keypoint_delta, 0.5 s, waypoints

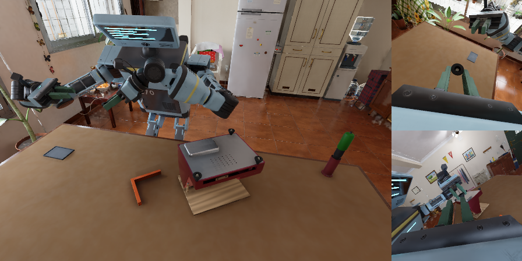R -449 277 643, 97 -10 -21, -17 34 -92, 18. L -299 304 616, -81 58 -11, -11 3 99, 28. Base. Camera 649, 2 55 83, 100 -3 0

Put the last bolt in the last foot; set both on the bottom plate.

R500500501499499500499499500 L499499501504500472498502527 B513553500
